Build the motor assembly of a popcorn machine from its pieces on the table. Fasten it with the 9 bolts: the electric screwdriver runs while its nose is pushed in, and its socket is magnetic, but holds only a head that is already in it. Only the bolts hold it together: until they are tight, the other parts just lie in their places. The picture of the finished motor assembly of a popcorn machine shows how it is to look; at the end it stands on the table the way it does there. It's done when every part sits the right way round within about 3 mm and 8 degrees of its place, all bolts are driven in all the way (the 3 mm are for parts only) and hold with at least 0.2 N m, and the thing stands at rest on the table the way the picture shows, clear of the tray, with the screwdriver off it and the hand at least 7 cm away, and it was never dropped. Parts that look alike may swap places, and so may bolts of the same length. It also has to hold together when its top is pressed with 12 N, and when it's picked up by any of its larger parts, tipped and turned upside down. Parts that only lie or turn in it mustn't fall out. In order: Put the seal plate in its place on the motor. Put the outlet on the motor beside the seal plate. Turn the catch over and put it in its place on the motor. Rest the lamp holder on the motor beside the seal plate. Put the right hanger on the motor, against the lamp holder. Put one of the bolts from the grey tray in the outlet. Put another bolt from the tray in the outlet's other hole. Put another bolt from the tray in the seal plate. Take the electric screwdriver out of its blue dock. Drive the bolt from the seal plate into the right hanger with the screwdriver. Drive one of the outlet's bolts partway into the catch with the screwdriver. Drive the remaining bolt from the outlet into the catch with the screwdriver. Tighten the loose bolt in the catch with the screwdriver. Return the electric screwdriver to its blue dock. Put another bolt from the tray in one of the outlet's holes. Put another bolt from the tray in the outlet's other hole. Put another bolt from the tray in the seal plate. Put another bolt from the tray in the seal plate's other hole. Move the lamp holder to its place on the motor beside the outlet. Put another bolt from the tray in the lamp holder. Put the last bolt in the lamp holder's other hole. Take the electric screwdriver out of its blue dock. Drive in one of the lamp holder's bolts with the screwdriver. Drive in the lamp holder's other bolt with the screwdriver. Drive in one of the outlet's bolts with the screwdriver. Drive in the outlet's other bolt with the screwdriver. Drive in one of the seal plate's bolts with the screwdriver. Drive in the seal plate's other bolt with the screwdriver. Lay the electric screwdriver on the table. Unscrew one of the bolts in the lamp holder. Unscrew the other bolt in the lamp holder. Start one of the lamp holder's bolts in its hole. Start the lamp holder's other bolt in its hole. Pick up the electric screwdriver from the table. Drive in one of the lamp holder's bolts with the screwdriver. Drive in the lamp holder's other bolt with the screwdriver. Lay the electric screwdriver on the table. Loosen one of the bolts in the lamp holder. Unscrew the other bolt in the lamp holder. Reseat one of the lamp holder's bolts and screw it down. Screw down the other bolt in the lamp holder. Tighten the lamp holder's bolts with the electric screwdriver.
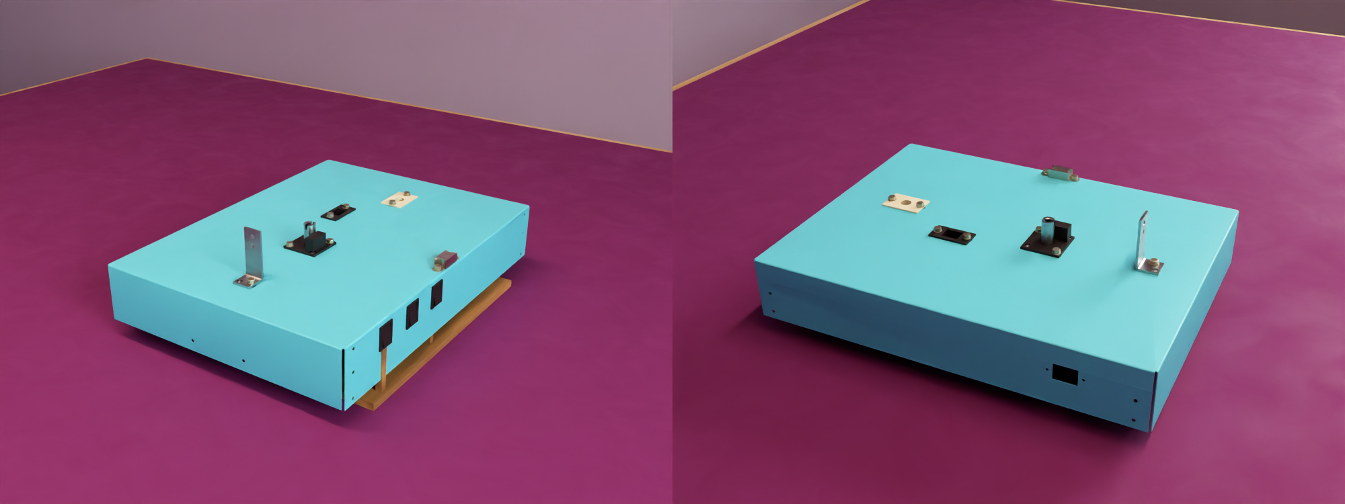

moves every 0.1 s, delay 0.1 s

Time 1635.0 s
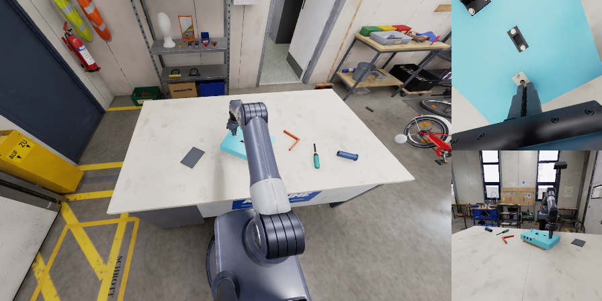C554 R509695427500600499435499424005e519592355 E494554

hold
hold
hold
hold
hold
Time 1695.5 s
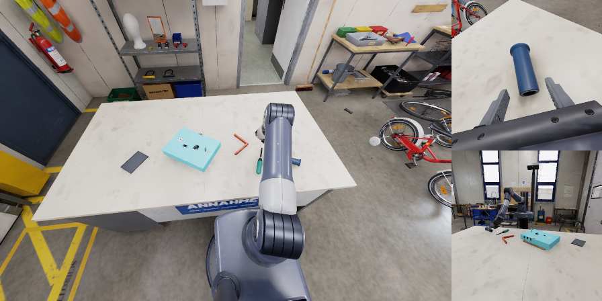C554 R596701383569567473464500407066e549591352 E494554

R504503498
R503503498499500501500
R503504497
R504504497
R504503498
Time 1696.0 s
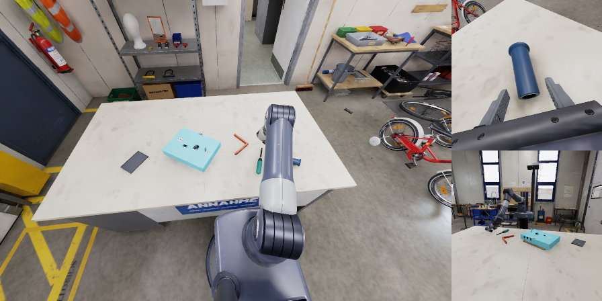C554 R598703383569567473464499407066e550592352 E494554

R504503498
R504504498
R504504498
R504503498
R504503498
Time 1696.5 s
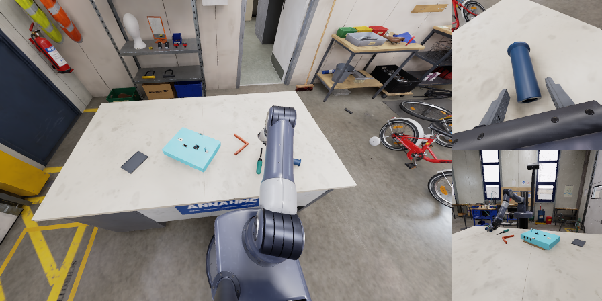C554 R600705382569567473464499407066e552594353 E494554

R504503498
R504502498
R502501498
hold
hold
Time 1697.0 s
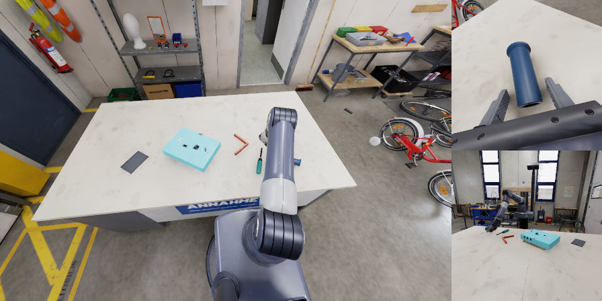C554 R602707381569567473464499407066e553595353 E494554

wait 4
R500499499500500500460
R500499499500500500460
R500499499501500500460
R500500499501500500460
R500500499500500500460
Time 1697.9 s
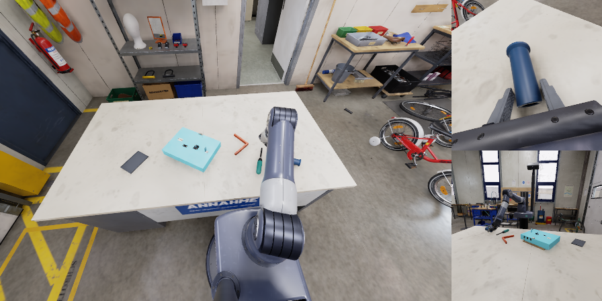C554 R602707381569567473464500407041e553595353 E494554

R501499500500500500490
R501499500500500500490
R501499500500500500490
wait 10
R501500500501500500500
hold
R501499500
R501498500501500501500
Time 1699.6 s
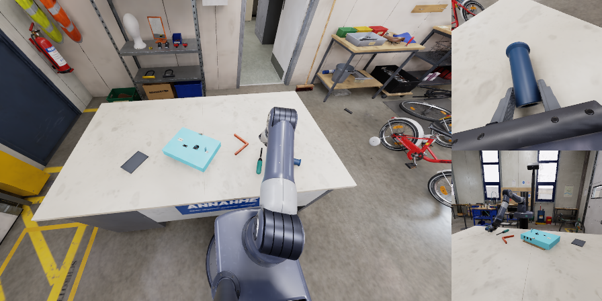C554 R602707381569567473464499407041e553595353 E494554

R501498500502500502500
R501497500502500502500
R501496500501500502500
R501496500501499502500
R501496500501499502500
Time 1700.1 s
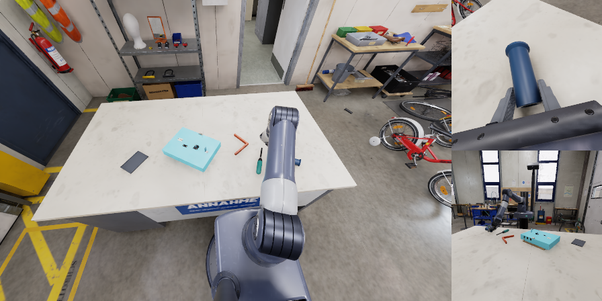C554 R602706381566570473463499407041e554593352 E494554

hold
R501496500
hold
hold
hold
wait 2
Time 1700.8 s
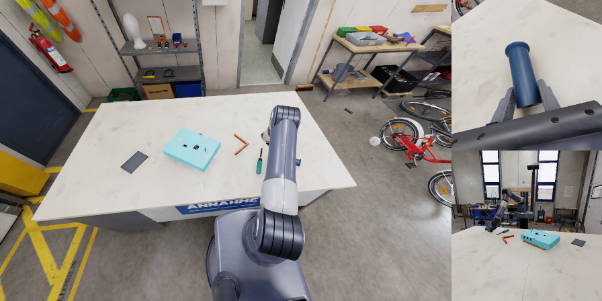C554 R602706381564572473463499407041e555593352 E494554

R500496500
R500495499501499500500
R501495499501499501500
R501494499501499502500
R501494500501499502500
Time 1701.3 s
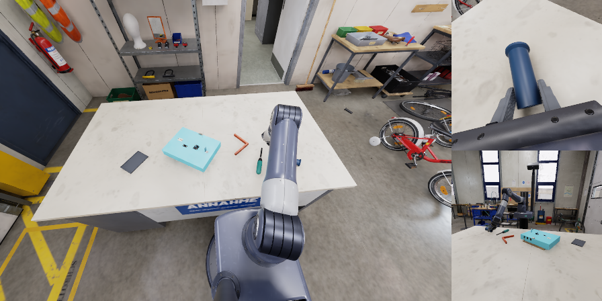C554 R602706381563573474463499407041e555592351 E494554

R501494500501499501500
R501494500501499500500
hold
hold
hold
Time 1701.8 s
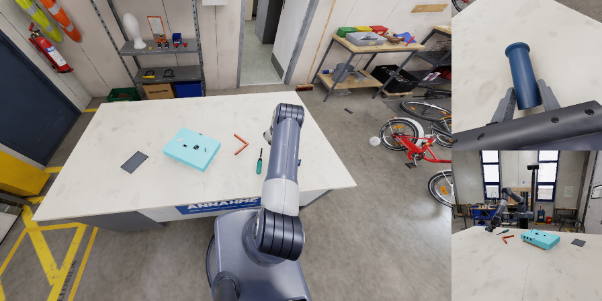C554 R602706381561575475463500407041e556590351 E494554

hold
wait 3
R500495499500499501500
R499494499501499502500
R500493499501499502500
R500492500501500502500
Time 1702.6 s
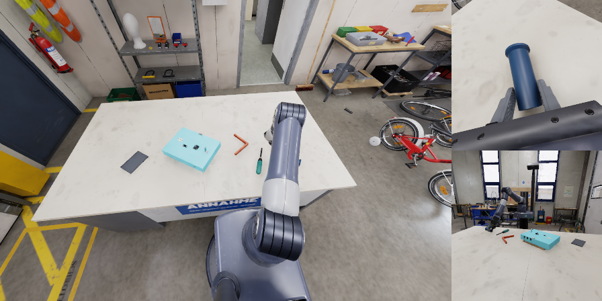C554 R602705381559577477464500407041e557589350 E494554

R501492500501500502500
R501491500501500502500
R501492500
hold
R500494500500500499500
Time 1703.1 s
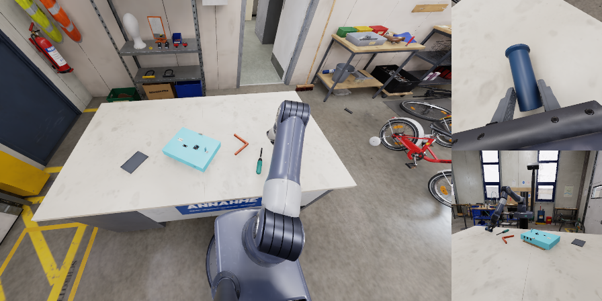C554 R603704381555580478464499407041e558586349 E494554

R500494500
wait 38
R500497500
R500499500500499499527
hold
hold
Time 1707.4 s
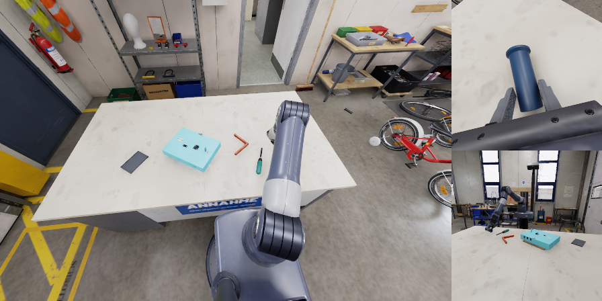C554 R603704381556580478464499407047e559586349 E494554

R499501498
hold
hold
hold
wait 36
R498492499
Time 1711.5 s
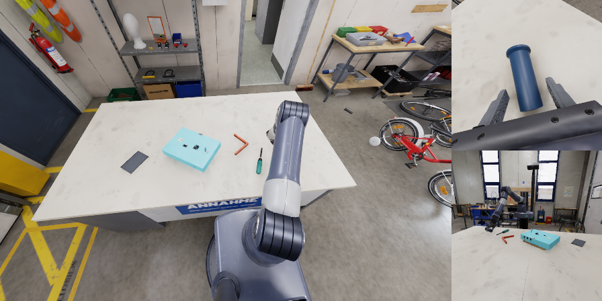C554 R603704381556580478464499407068e558586349 E494554

R496481500500500500503
R491474503501502500500
R484470507502504501482
R473474512503507503500
R462484518506511505464
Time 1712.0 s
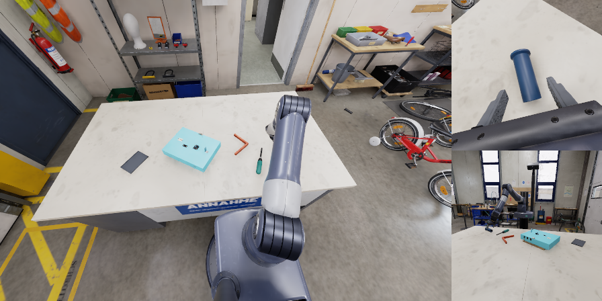C554 R597693384554581477460501408063e553577347 E494554

R456491522508515506500
R455493522508517506470
R453493522509518507500
R451493522510518508485
R452493523510519508500
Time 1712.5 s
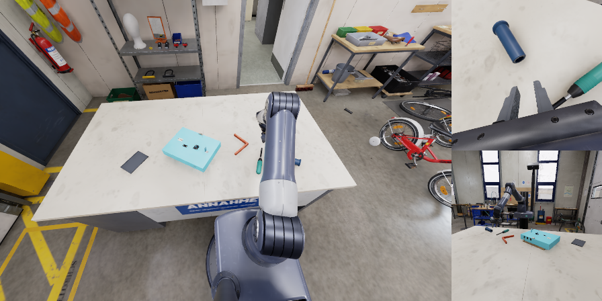C554 R572688396538590477434508425018e544577348 E494554

R452494524510520508500
R454496524510520508500
R455497523510519508500
R454497524510518508500
R453497524510519508500
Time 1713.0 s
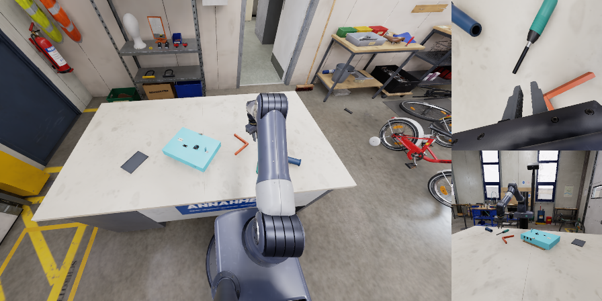C554 R549685407519597483413508452017e537578349 E494554

R455497523509517507500
R460497521508514506500
R466497518507512505500
R471497515505510504500
R478498512504508503500
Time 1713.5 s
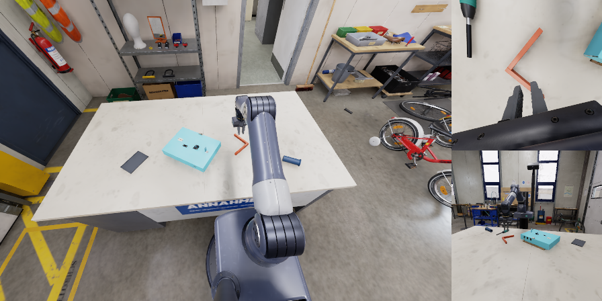C554 R524684421503600496401502483017e528583350 E494554

R484498508503505503500
R490498505502503502500
hold
hold
hold
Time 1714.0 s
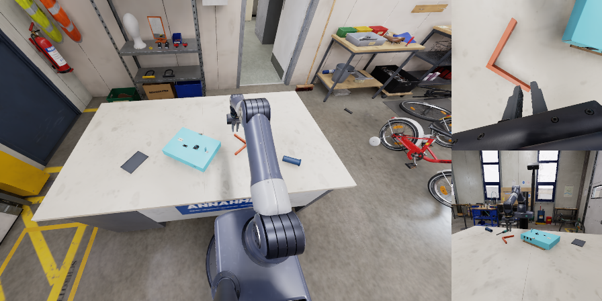C554 R517684424500600499400500490017e526584350 E494554

hold
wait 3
B500503500
B500510500
B500520500
B500531500
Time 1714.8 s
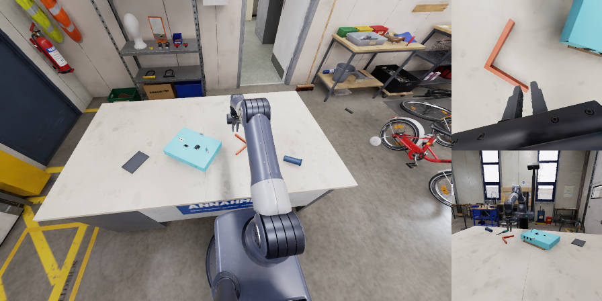C554 R516684423500600499400499491017e524584349 E494554

B500541499
B501549499
B501554500
B500559500
B500563499
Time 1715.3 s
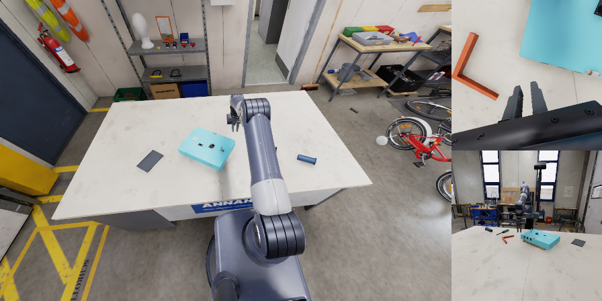C554 R507686424500600499401500489017e517586351 E494554

B500566499
B501566499
B501566499
B500564500
B500559500
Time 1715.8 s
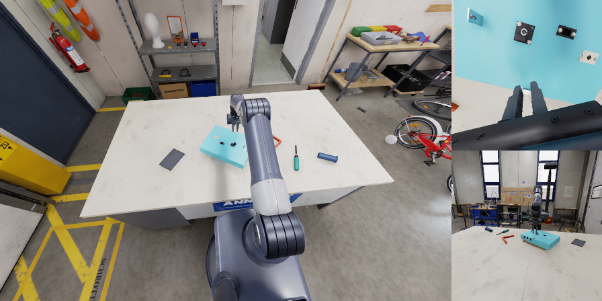C554 R512688425500600499400500490017e525588351 E494554

B500552499
R503499500 B500546499
B500538500
B501527500
B501517500
